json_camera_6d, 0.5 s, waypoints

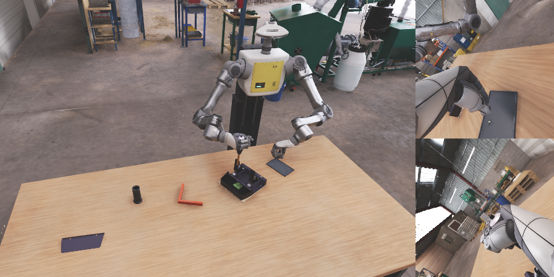R 237 5 1411, 99 -7 13, 15 56 -81, 0, tips 22 62 116, 21 39 76, 6 37 75, -10 34 69. L 432 123 1700, -16 89 43, 98 20 -5, 0, tips 19 -46 123, 20 -57 124, 7 -48 69, -11 -46 61. Base. Camera 1892, 4 -81 -58
{"right": {"position": [0.237, 0.005, 1.411], "rotation": [0.022, -0.823, -0.568, 0.149, 0.564, -0.812], "gripper": 0.000, "thumb": [0.022, 0.062, 0.116], "index": [0.021, 0.039, 0.076], "middle": [0.006, 0.037, 0.075], "ring": [-0.010, 0.034, 0.069]}, "left": {"position": [0.432, 0.123, 1.700], "rotation": [0.129, -0.412, 0.902, 0.979, 0.200, -0.048], "gripper": 0.000, "thumb": [0.019, -0.046, 0.123], "index": [0.020, -0.057, 0.124], "middle": [0.007, -0.048, 0.069], "ring": [-0.011, -0.046, 0.061]}, "base": [0.000, 0.000, 0.000]}

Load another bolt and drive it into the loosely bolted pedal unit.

{"right": {"position": [0.271, -0.073, 1.321], "rotation": [0.030, -0.828, -0.560, 0.207, 0.554, -0.807], "gripper": 0.000, "thumb": [0.023, 0.069, 0.112], "index": [0.022, 0.047, 0.061], "middle": [0.006, 0.046, 0.062], "ring": [-0.011, 0.044, 0.059]}, "left": {"position": [0.429, 0.117, 1.669], "rotation": [0.164, -0.089, 0.982, 0.932, 0.341, -0.124], "gripper": 0.000, "thumb": [0.020, -0.052, 0.121], "index": [0.020, -0.052, 0.120], "middle": [0.007, -0.048, 0.069], "ring": [-0.011, -0.046, 0.061]}, "base": [0.000, 0.000, 0.000]}
